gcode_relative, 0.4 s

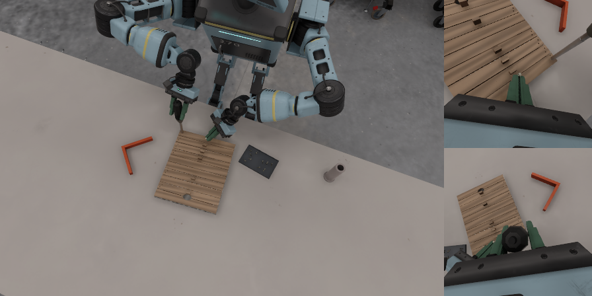R 517 -143 945, 54 -10 -83, -18 -98 0, 35. L 509 -18 812, 42 -48 -77, -72 -69 4, 2. Base. Camera 1010 138 1811, -42 -8 -90, -28 96 5

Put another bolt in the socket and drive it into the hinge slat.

T1 G91 G1 X0.0 Y0.0 Z0.0 A0.0 B0.0 C0.0 S0.1
T2 G91 G1 X1.1 Y-8.9 Z-16.7 A-0.4 B-2.8 C-1.3 S0.1
